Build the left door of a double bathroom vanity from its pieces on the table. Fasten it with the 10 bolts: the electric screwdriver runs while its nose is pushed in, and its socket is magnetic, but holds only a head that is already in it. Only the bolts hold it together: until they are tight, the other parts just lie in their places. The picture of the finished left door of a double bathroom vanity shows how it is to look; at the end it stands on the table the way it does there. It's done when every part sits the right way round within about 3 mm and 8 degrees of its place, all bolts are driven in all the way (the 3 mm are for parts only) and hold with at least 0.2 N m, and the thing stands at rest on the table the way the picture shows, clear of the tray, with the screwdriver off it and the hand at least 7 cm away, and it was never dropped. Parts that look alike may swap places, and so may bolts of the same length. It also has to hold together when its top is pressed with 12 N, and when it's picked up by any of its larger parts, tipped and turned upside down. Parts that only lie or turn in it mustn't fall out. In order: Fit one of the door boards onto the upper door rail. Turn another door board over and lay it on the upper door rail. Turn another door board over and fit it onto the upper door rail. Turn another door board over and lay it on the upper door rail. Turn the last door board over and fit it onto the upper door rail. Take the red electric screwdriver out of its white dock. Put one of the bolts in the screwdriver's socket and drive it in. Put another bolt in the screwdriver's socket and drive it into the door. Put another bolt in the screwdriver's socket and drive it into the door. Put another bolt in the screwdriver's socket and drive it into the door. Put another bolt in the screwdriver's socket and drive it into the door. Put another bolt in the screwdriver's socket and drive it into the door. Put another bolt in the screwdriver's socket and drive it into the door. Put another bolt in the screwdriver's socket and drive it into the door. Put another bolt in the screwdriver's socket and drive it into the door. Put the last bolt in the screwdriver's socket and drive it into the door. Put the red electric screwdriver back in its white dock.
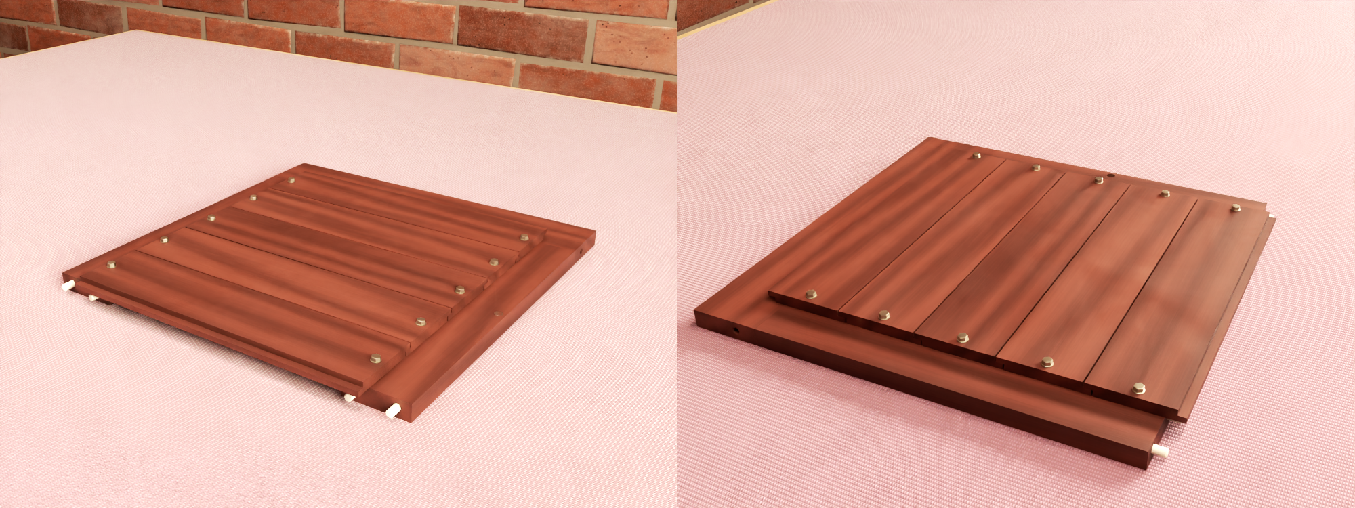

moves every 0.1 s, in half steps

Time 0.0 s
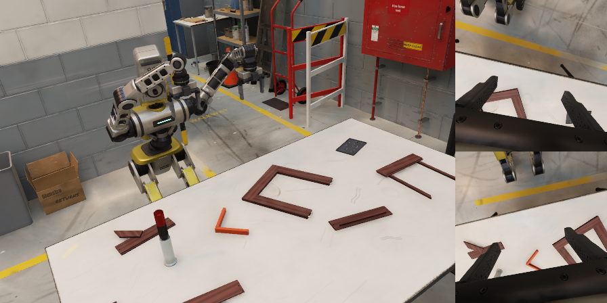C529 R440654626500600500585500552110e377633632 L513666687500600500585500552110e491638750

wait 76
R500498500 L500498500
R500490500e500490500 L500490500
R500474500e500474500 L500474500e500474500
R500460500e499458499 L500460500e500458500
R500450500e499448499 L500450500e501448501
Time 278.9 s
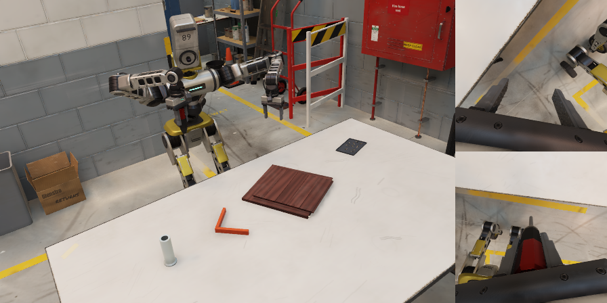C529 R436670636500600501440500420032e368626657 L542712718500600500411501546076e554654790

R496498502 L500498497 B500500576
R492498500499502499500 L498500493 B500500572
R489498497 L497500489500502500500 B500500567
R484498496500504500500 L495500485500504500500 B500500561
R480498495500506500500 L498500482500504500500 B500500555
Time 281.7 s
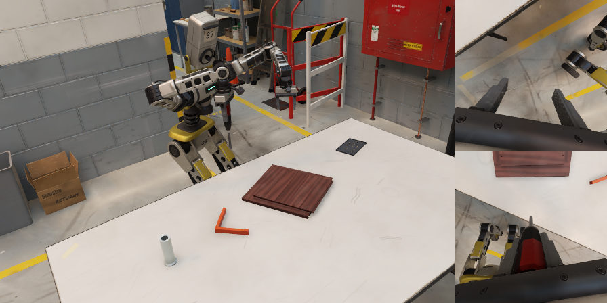C529 R485670631500600500465500406032e412631628 L564712739500600500402500520076e551646812

B560500501
B564500500
B565500500
B565500500
B562500500
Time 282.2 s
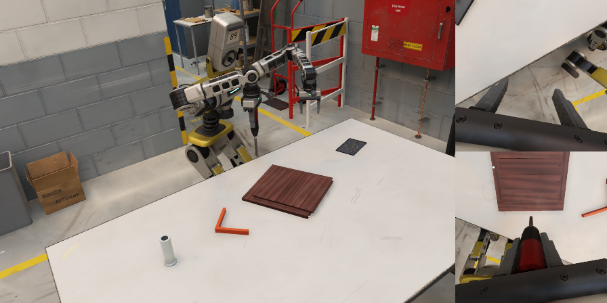C529 R513670610500600501465500406032e440631608 L593712718500600500402500519076e579646791

B557500501
B551500501
B543500500
B534500500
B524500500
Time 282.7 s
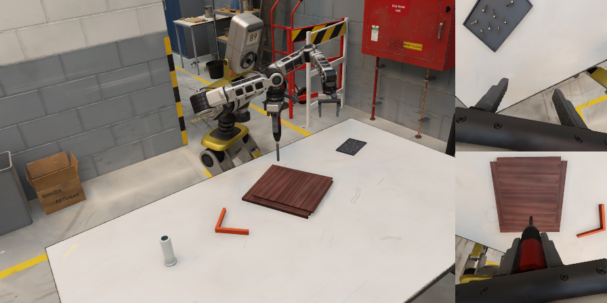C529 R533670595500600501465500406032e462631592 L613712704500600500402500519076e601646775

B512500500
hold
hold
hold
hold
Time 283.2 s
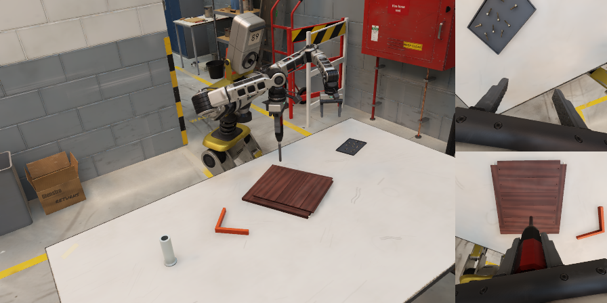C529 R534670594500600500465500406032e464631590 L614712703500600500402500519076e603646774

hold
hold
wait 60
R504498504 L504500496500498500460
R511496508 L510502487500492500460
R527494518 L519504474500484500460
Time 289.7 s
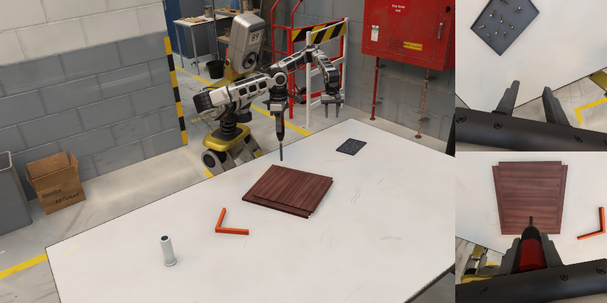C529 R536669596500600501465500406032e465630590 L615712701500600500401500515036e603646772

R546494527 L529508458500476500472
R563492538 L540514444500466500500
R576492548 L552522431500458500500
R580492552 L555526431499460499500
R580488552e579474534 L545528438499464499500
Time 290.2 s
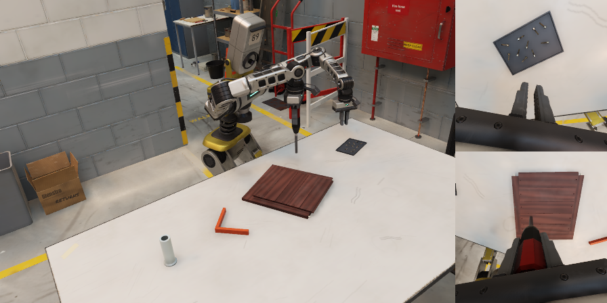C529 R555668607499600501465500406032e483625594 L627718684500600500402500482012e608646754

R573486548 L534524453499472499500
R566488541499500499500 L522516468499482499500
R552490533 L512508484
R532492522 L504504496500498500500
R514494511
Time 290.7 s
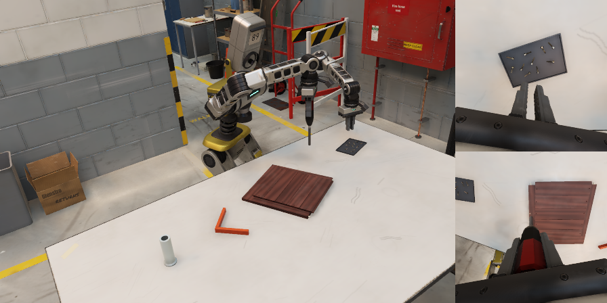C529 R569666616500600500465500406032e499621602 L632721678500600500405500470012e609649745

R506496503
L500498500
hold
hold
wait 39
L500502500500502500496
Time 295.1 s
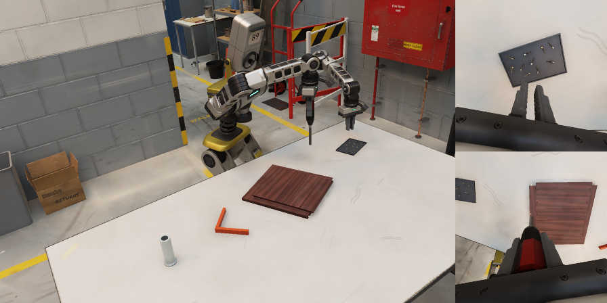C529 R570665616500600500465500406032e500621603 L632721678500600500404500471012e609649745

L501504501500508500500
L502510504500518500500
L504518507501530499500e500504500
L504526510501542499500
L506530511503552500500
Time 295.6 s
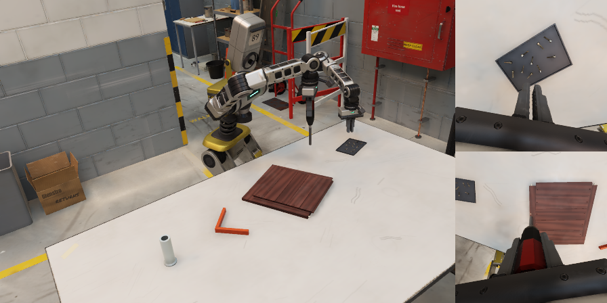C529 R570665616500600500465500406032e500622603 L632726680501600501400501498006e609650745

L507534513503554500500
L506532511501548501500
L503526508501538501500
L502518507500526500500
L500510506500514500500
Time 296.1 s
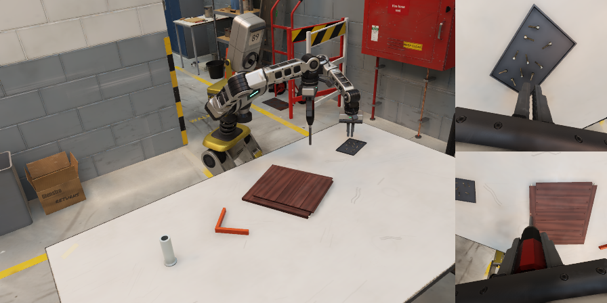C529 R570665616500600500465500406032e500622603 L634733682501600502406500533006e610655746

hold
L500500500
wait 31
L500506500
L500516500
L500526500
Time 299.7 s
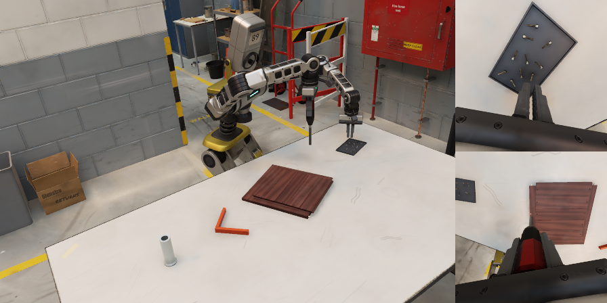C529 R570665616500600500465500406032e500622603 L634734682501600502406500534006e610656745

L500532500501502499500
L500530500
L500522500
L500514500
L500510500
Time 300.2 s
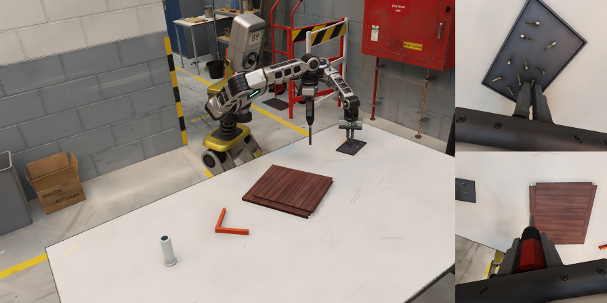C529 R570665616500600500465500406032e500622603 L634741682501600503406500535006e611659744

L500508500
L500506500
hold
L499502499497500500493
hold
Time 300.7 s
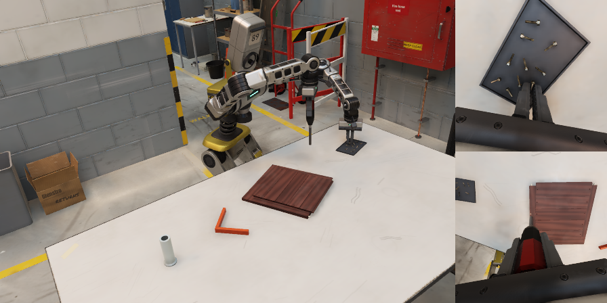C529 R570665616500600500465500406032e500622603 L634742682501600502406500535005e611660744

L500502500500500500500
hold
hold
hold
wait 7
L499496501
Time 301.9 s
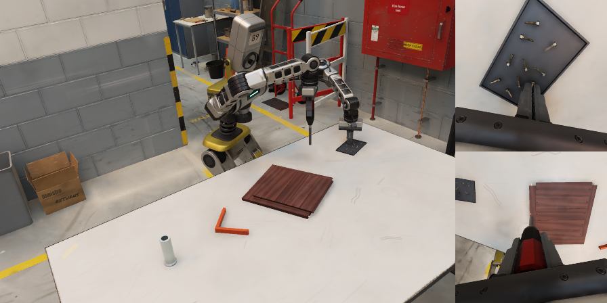C529 R570665616500600500465500406032e500622603 L634742682501600502406500535001e611660744

L497488500499500501500e499488501
Re499496501 L494474494494500503500
L485464483487502507500
L470456465476506516500
L455454449465508525500
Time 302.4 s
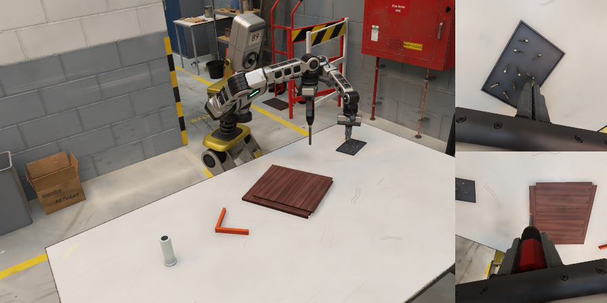C529 R570665616500600500465500406032e499621603 L628734677492599489407497538001e610657747

L443452432455510529500
L436454422447510532500
L435456421443510534500
L435458421440510534500
L435462421440510531500
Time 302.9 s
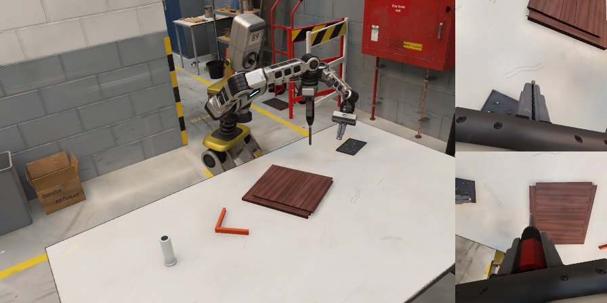C529 R570665616500600500465500406032e499621603 L611722656461575446414492550001e611666753

L436466422440508531500
L435468424440506531500
L439472428441506530500
L446480438447504527500
L458486451455502521500e480570475
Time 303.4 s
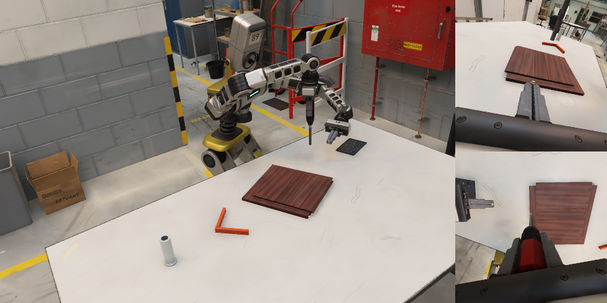C529 R570665616500600500465500406032e499621603 L595714637443526422419497558001e607687750

L472490468471500513500
L484494482483500509500
L493500493492500503500
hold
L499500501500500500500
hold
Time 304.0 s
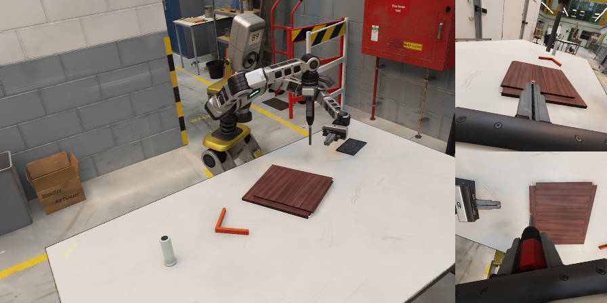C529 R570665616500600500465500406032e499621603 L592713634442513419419500558001e605694747

hold
R501498501
R509498508
R520496517
R535496530
R549498541
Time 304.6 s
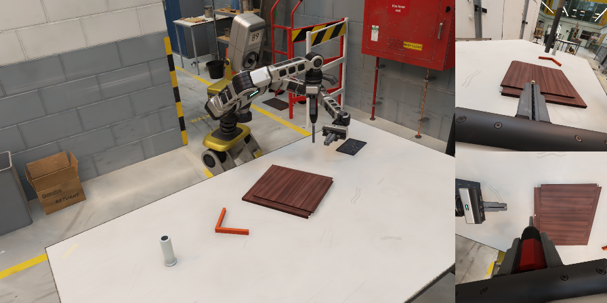C529 R576665621500600500465500406032e504621606 L592713634442514419419500558001e605694747

R556502551
R558506552
R552512547
R543518539
R530518526
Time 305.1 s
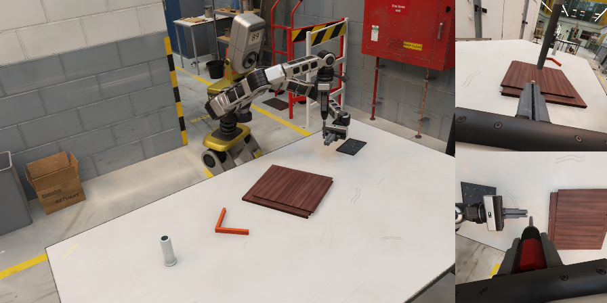C529 R590669633500600500465500406032e519624617 L592713634442514419419500558001e605694747

R520514517
R510510507
R504506501 L500498500
R500502500
hold
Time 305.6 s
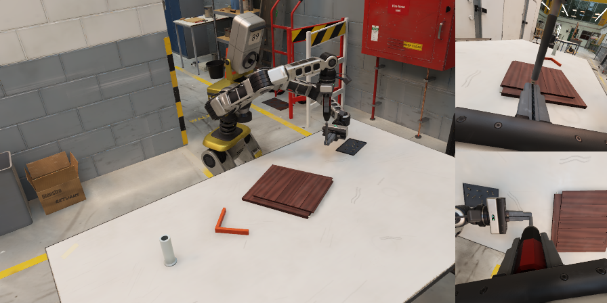C529 R592671634500600500465500406032e522626619 L592713634442514419419500558001e605694747

hold
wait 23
R500500500
R501502499
R501506499
hold
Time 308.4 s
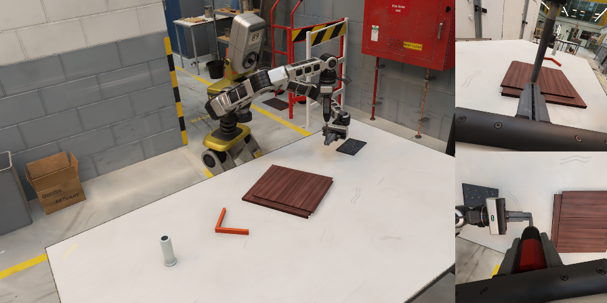C529 R592672634500600500465500406032e522626618 L592713634442514419419500558001e605694747

R497500500
R499498501
hold
R503498503
R503500500
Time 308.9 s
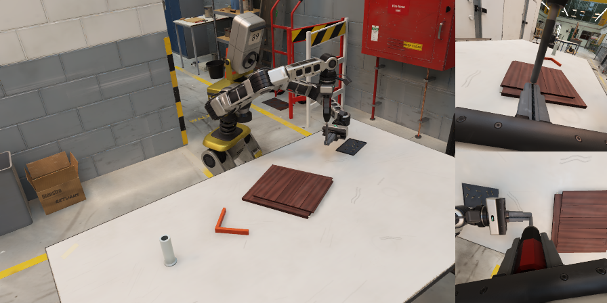C529 R592672634500600500465500406032e522626619 L592713634442514419419500558001e605694747

hold
R499502499
R500506500
R500510500
R501514501
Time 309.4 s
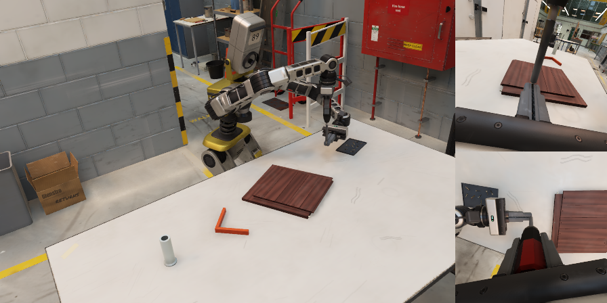C529 R592674634500600500465500406032e522626618 L592714634443514419419500558001e605694747

R501516501 L499494499
hold
R501508501
hold
R501504501
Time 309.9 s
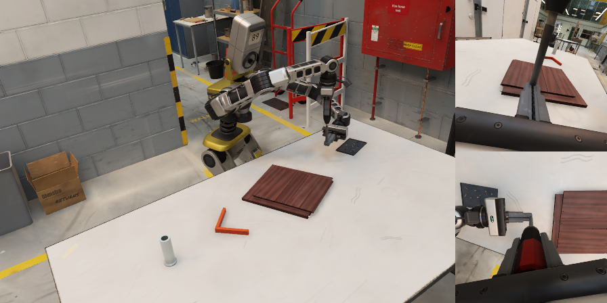C529 R592675635499600500465500406032e522627618 L592714634442514420419500558002e605694747

R500496500
R500492500
R500494500
hold
hold
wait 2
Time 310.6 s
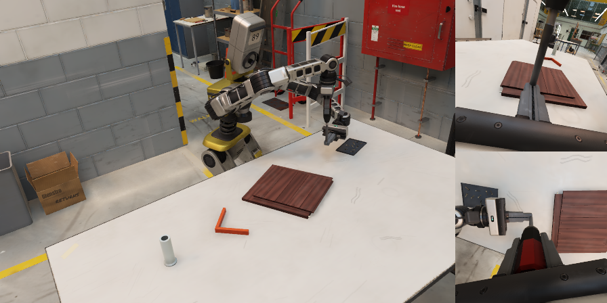C529 R592674635499600500465500406032e522627619 L592713634442514419419500558001e605694747

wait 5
L500500500500500500514
L500500500500500500511
hold
hold
R499496499 L500500503
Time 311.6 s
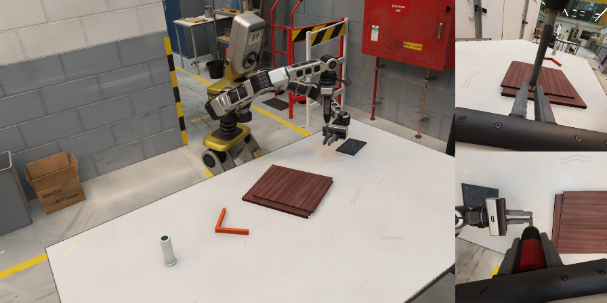C529 R592674635500600500465500406032e522627618 L592713634442514419419500558012e605694747

R498496496 L503500506
R494498486 L509502514503500497500
R487500468 L517504522508502489500
R476506447e470496468 L526506531515504478500
R466514426 L536512537525504468500
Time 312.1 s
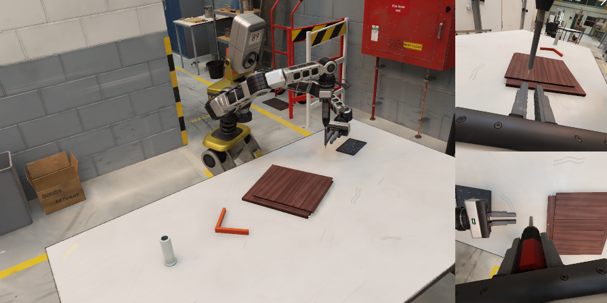C529 R588675626500600500465500406032e518626614 L596714640443527422420505560012e607690750

R460518412 L541520542533506460500
R460520403 L543524541539508454500
R458520402 L546528541541510451500
R457520403 L549530544541512451500
R457518403 L549532544543512452500
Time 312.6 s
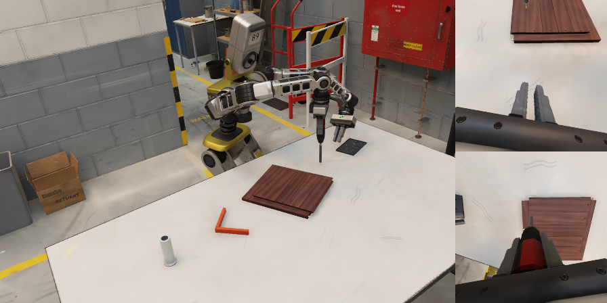C529 R577681599500600500465500406032e506630600 L609722651461574445430515570012e610672750

R457516403 L551532546544514454500
R454514403 L549532547546516455500e502448460
R453516405 L549534547547518457500
R453518408 L549532544546518461500
R454518406 L542528540540516467500
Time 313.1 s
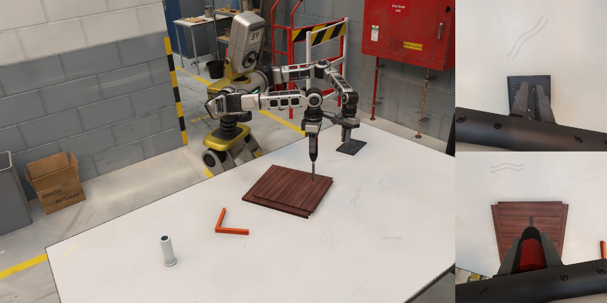C529 R564686573500600500465500406032e495635591 L623730664491599487448507585012e611660740

R454514406 L532520530532512472500
R457518412 L520514519522508483500
R463524423 L510508510513504490500
R472526440 L504502504
R481524459 L499500501500500500496
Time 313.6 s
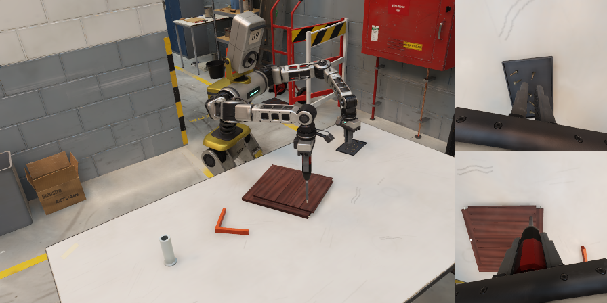C529 R553693552500600500465500406032e491642588 L627733667503600501452500588012e610658734

R491522480
R500516494 L500500500500500500500
R503510500 L500500500
R503506500
hold
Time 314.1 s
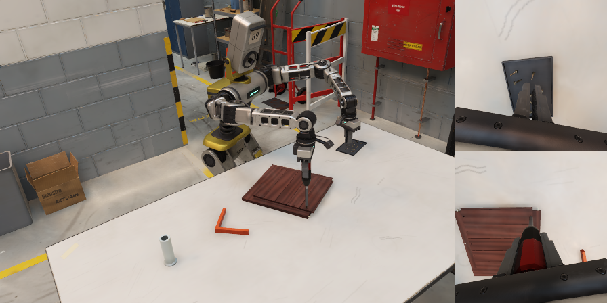C529 R553697551500600500465500406032e491644587 L627733667503600501452500588006e610658734

R501498501
hold
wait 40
R500498500 L500502500
R501502499 L499510501
R501506499 L499522501500502500500
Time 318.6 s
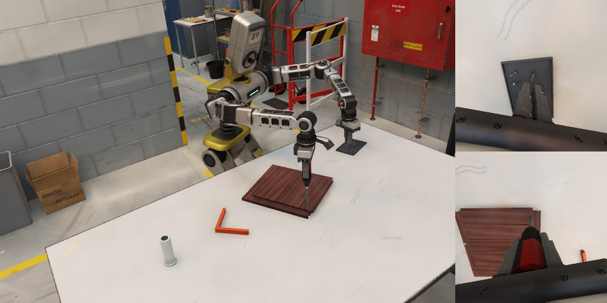C529 R553697550500600500465500406032e491644587 L627735667503600501453500588006e610658734

R499504501 L500530500
R497500503 L500532500
R500500503 L499526501
R503500500 L499516501
R501500499 L500512500
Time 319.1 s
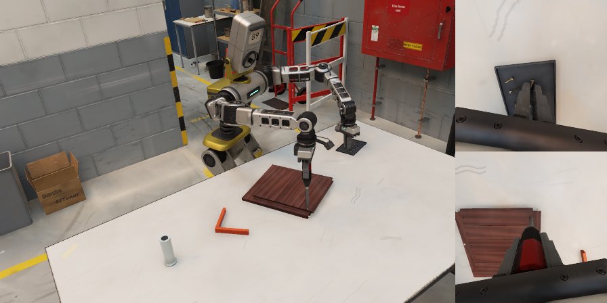C529 R554698551500600500465500406032e491645587 L627741668503600501453500588006e610662733

R499498499 L500510500
R497500503e497494503 L500506500
R500500506 L500502500e500496497
R501500501e506500503 L500500500
R503500494 L500502500500500500494e500496497
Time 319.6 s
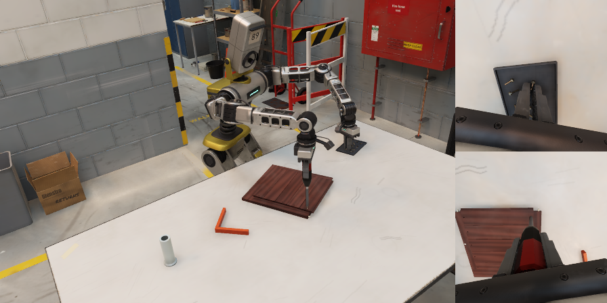C529 R554698551500600500465500406032e491643588 L627742667503600501453501588006e610663733

R497500497e497506500
R497502503
R500500503
R503502500
R500502497
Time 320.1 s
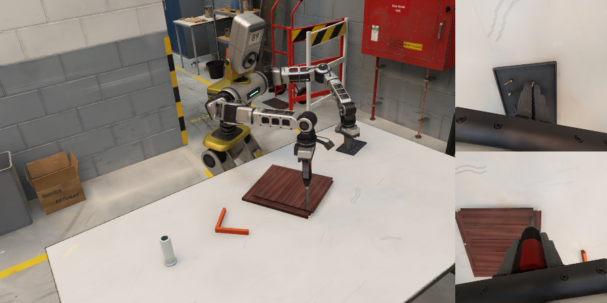C529 R554698551500600500465500406032e492644588 L627742668503600501453500588001e610663733

R497504497
R499504499
R501506501
hold
hold
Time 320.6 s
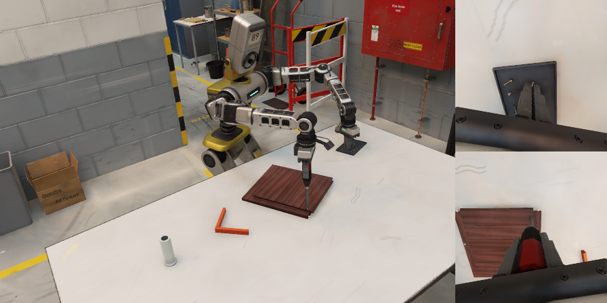C529 R554698551500600500465500406032e491644588 L627742668503600501453500588001e610663733

hold
hold
R500504500
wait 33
R500502500 L501498499
R499496499 L501494499
R499496499 L497484497497500503500
R499498499 L491472495494500506500e500484506
R499496499e499498501 L483462486489498514500
